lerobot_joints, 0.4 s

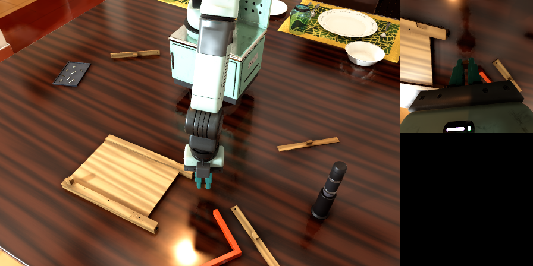R joints -33 54 -8 103 17 25 -12, 428 186 62, 0 0 -100, -43 91 0, 13. Camera 919 451 813, -61 -34 -71, -49 87 0
{"j1.pos": -33.1, "j2.pos": 53.9, "j3.pos": -8.4, "j4.pos": 102.9, "j5.pos": 16.7, "j6.pos": 24.6, "j7.pos": -12.3, "grip.pos": 14}

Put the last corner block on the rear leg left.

{"j1.pos": -25.7, "j2.pos": 57.2, "j3.pos": -11.6, "j4.pos": 91.4, "j5.pos": 17.3, "j6.pos": 33.3, "j7.pos": -10.3, "grip.pos": 9}
